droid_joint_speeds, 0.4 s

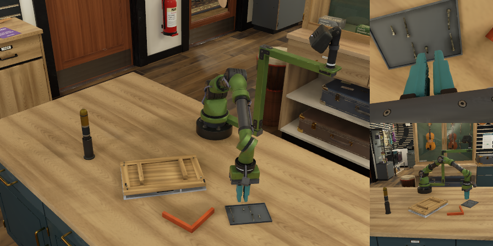R joints -57 52 -10 63 -13 77 156, 345 439 63, 2 1 -100, 76 -65 1, 12. Camera 1329 1145 1051, -61 -61 -50, -71 70 0

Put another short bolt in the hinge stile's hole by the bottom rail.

[-0.01, 0.09, 0.02, -0.08, -0.01, 0.03, 0.02, 0.87]
